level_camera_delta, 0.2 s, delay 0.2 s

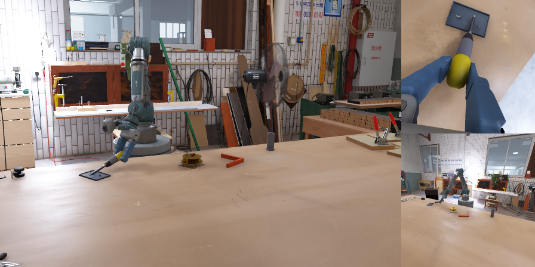R -378 495 1685, -33 83 -46, -81 0 58, 34. Base. Camera 534, 0 22 98, 100 -1 0

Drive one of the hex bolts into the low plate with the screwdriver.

R494501492500500500466 B500500500
